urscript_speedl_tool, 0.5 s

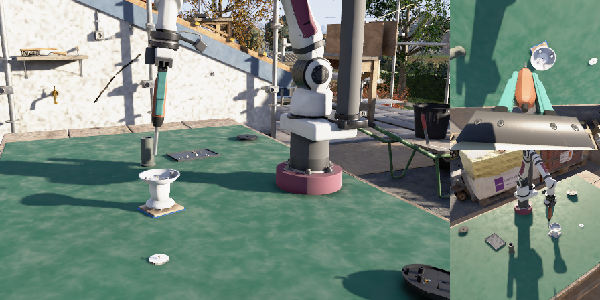R -153 169 1083, -13 99 1, 16 3 -99, 29. Camera 391, 0 24 97, 100 1 0

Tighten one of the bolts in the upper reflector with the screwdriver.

speedl(in_tool([0.012, 0.095, 0.038, -0.02, -0.04, -0.30]), a=5)
rq_move(255)
